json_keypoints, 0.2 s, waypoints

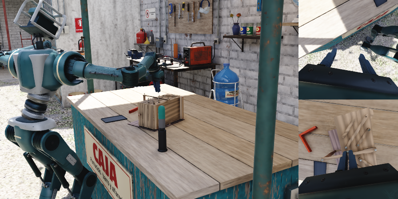R 498 -453 204, 25 -3 -97, -13 -99 0, 6. L 391 323 274, 11 -32 -94, -94 -34 0, 69. Base. Camera -1024 -1475 599, 79 56 -24, 57 -82 -3
{"right": {"points": [467.8, -449.1, 320.3, 499.2, -439.6, 204.1, 495.8, -465.5, 204.0]}, "left": {"points": [377.7, 361.6, 386.5, 349.3, 308.3, 273.5, 433.5, 338.7, 273.5]}, "base": [0.0, 0.0, 0.000]}

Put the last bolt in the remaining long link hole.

{"right": {"points": [472.0, -477.2, 318.5, 512.8, -465.9, 205.8, 513.1, -486.0, 205.7]}, "base": [0.1, 0.1, 0.000]}
